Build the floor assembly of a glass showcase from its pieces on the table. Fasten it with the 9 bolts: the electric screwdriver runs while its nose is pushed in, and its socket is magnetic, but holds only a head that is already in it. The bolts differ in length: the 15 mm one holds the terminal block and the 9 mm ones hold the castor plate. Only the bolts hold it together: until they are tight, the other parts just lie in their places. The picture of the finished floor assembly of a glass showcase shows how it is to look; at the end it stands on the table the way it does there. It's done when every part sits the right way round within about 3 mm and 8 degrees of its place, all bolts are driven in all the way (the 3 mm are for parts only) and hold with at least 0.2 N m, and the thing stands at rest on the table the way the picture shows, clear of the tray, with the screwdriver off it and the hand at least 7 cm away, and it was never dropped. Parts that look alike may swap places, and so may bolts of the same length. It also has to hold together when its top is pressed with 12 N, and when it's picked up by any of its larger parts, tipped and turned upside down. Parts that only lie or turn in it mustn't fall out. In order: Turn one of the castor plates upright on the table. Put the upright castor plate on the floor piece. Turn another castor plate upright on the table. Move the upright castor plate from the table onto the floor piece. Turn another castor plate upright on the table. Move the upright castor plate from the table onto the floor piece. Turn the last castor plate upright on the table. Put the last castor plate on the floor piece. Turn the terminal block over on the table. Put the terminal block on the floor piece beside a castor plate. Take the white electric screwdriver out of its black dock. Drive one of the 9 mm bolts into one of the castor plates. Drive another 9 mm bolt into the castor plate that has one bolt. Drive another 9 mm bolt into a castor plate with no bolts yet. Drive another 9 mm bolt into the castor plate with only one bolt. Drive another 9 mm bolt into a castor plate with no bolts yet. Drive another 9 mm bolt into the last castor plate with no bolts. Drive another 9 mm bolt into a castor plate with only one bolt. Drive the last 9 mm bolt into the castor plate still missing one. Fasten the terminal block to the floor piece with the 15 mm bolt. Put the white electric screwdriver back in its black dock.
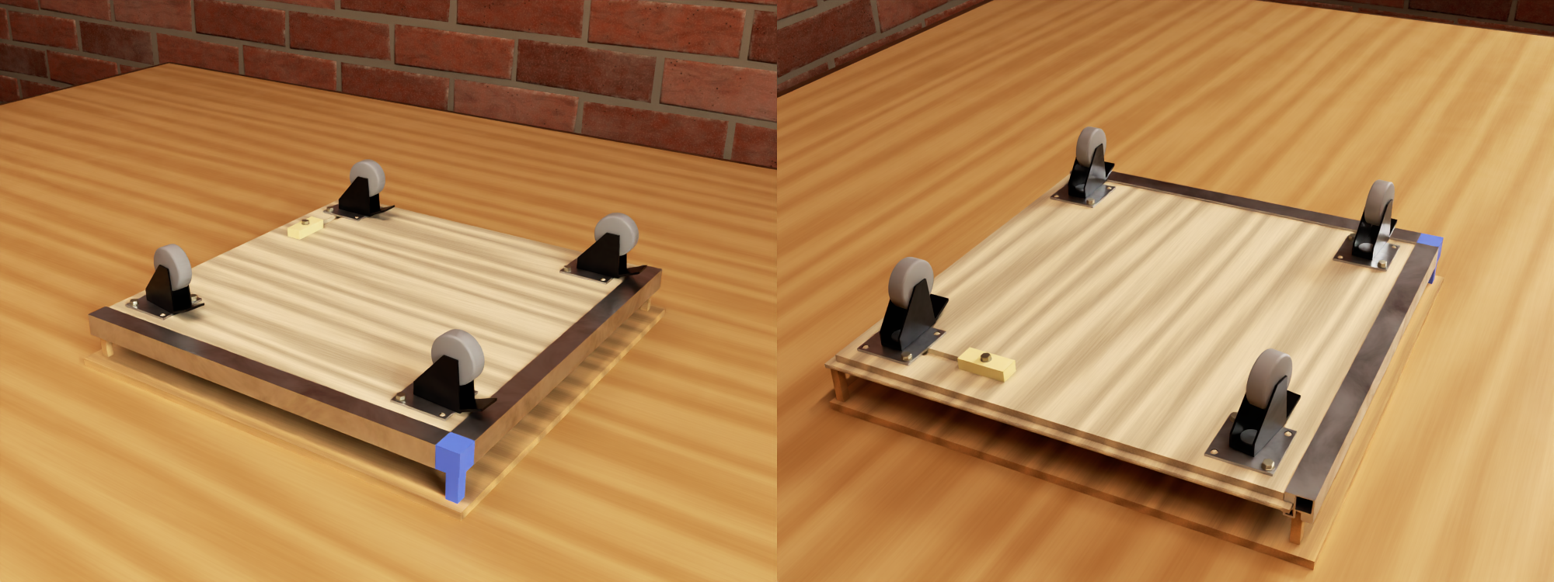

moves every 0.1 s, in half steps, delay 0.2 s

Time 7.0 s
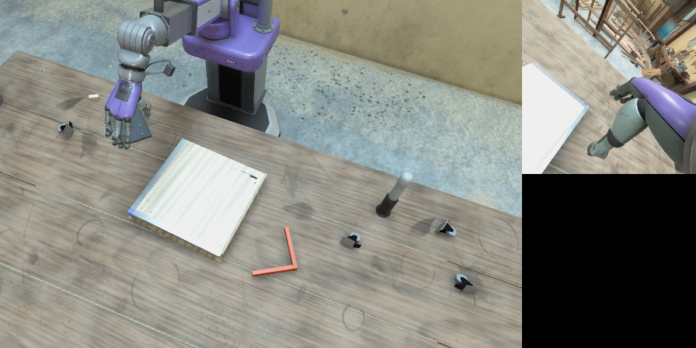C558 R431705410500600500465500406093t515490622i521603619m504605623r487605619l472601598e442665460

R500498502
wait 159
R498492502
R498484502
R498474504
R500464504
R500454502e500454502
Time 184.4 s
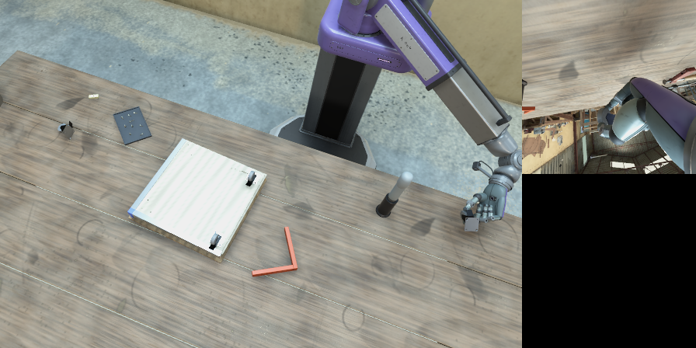C558 R665749375415481450518578441009t514525622i516566623m507533570r492529564l483531557e688725432

R494498503516484527500
R494498503516484529500
R494498503514484529500
R496500504514484529500
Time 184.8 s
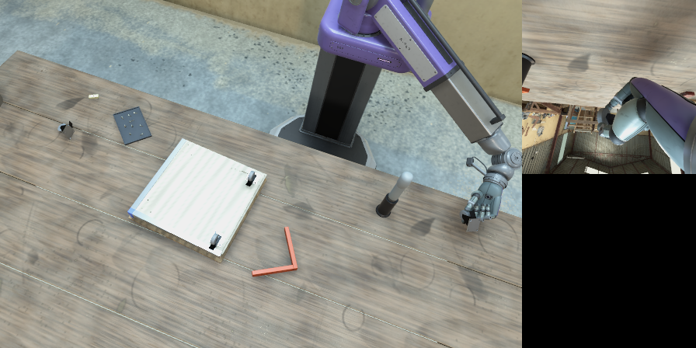C558 R665749376428472437507588453009t514525622i516566623m507533570r492529564l483531557e685727435

R496500504516484529500
R496500504516484529500t504522493
R494500503514486529500
R494498503514486529500
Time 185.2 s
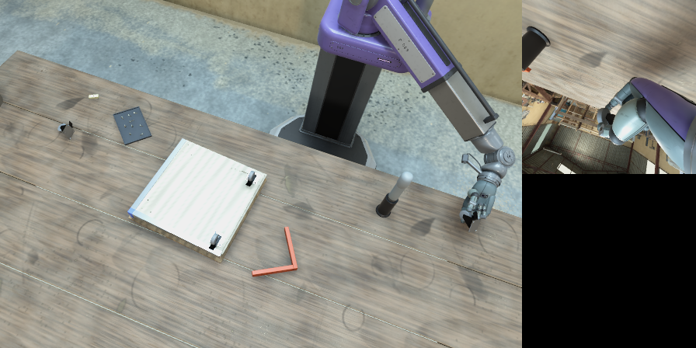C558 R665749376443465425492592463009t514525622i516566623m507533570r492529564l483531557e682729438

R494498503514486529500
R494498503513486531500
R494500503513486531500
R494500503513486531500
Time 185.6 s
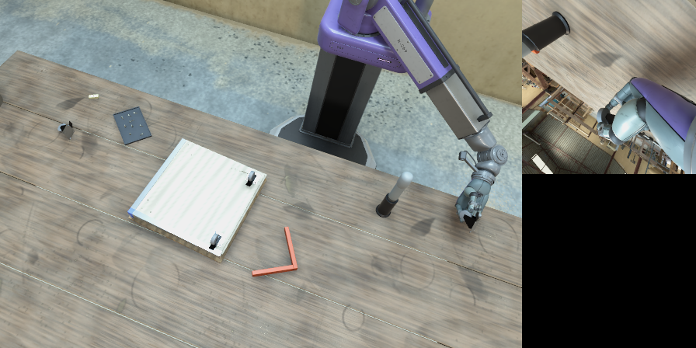C558 R664749376460463416475592471010t515525622i516566623m507533570r492529564l483531557e679731441

R494500503513486531500
R494500503513486531500
R494500503513486531500
R494500501511488531500
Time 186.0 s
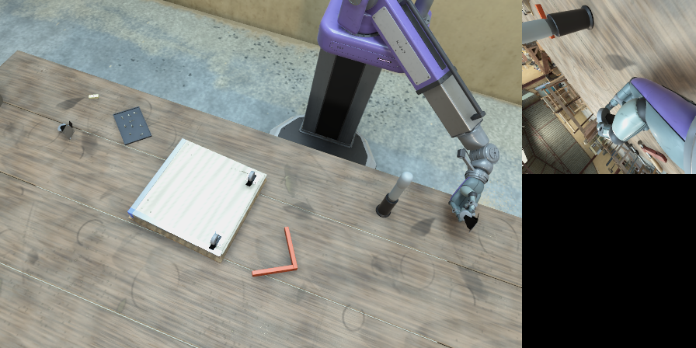C558 R664749376478465409456587477010t515525622i516566623m507533570r492529564l483531557e675732444

R494502501511488531500
R494502501511488531500
R494502501511486531500
R496502502511486531500
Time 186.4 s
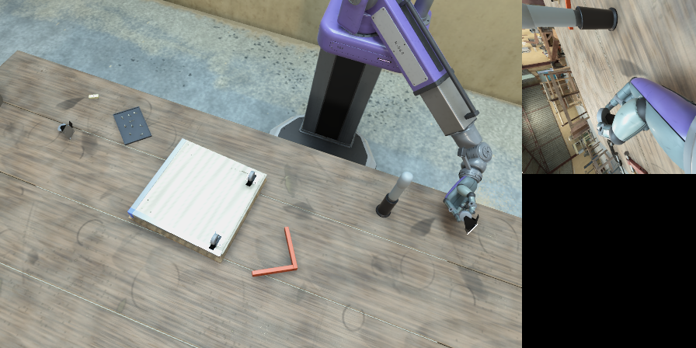C558 R664750376495470405439576479010t515525622i516566623m507533570r492529564l483531557e671734446

R496500502511488533500
R494502501511490533500
R494502501511488531500
R494502501511488531500
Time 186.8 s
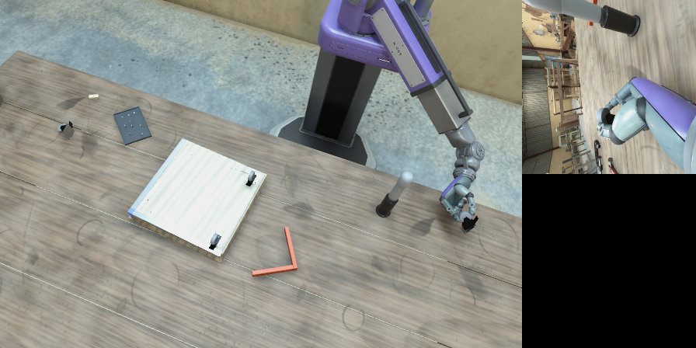C558 R664751376510480403424561479010t515525622i516566623m507533570r492529564l483531557e667734447

R494502503511488533500
R496504502511488533500t502522493
R496504502509488533500
R494504501509488533500
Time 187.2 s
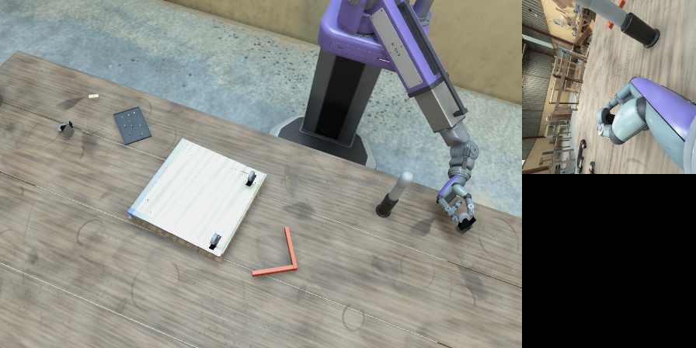C558 R663753377523492403413543476010t515525622i516566623m507533570r492529564l483531557e663735449

R494504501509490533500t503522493
R496504502509490533500
R498504500509488533500
R498506500509488533500
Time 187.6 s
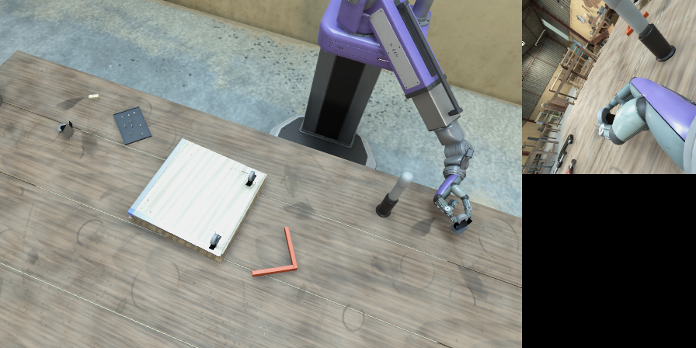C558 R663754377531506405407523471009t514525622i516566623m507533570r492529564l483531557e660735449

R498508500509488533500
R498510500509490533500
R498512500509490535500
R496512500509488533500t504522493
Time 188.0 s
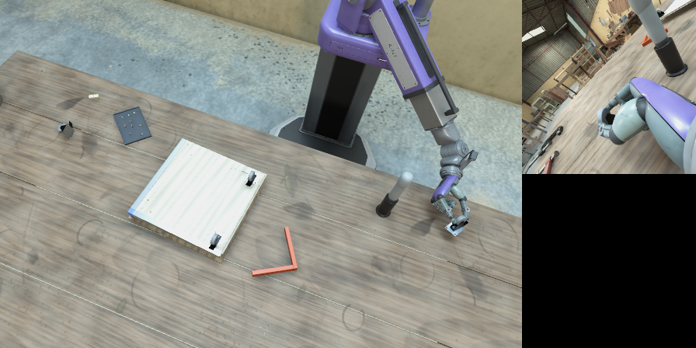C558 R663757377536522409407502464009t514525622i516566623m507533570r492529564l483531557e657736450

R496514502509488531500
R496520502508490529500
R498524502504494522500
R500526502503496512500
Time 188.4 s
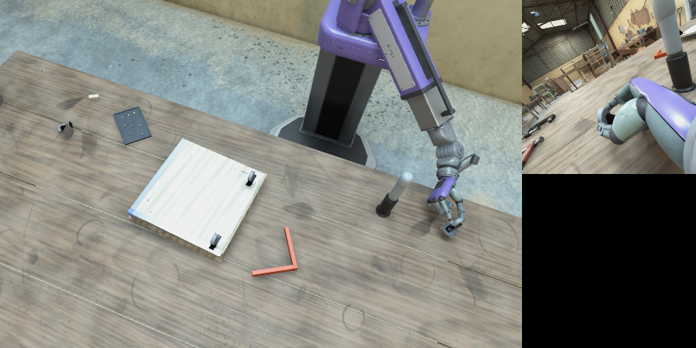C558 R663761377536537414412482456010t515525622i516566623m507533570r492529564l483531557e655737450

R500522500
R498516500
R498510500
R498506500
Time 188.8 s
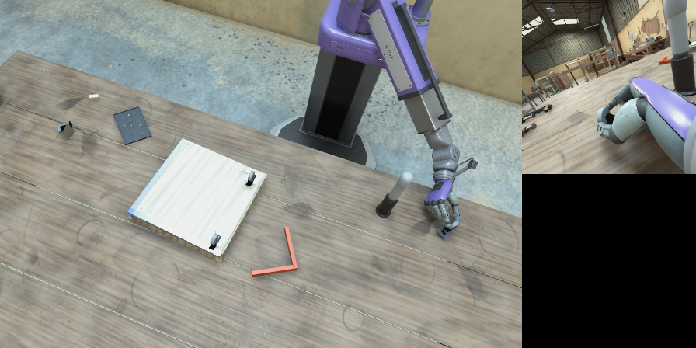C558 R663766377535541416415476453010t515525622i516566623m507533570r492529564l483531557e655741449

Rt502522493
R498500502
hold
hold
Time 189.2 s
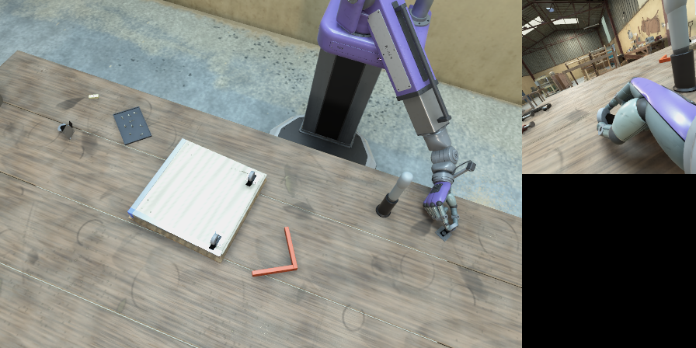C558 R662768376535541416415476453010t515525622i516566623m507533570r492529564l483531557e655742449

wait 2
Rt501511497i501489498
Rt501500500i501500500r500500501
Rt500499500i500501500r499500500
Rr500500499
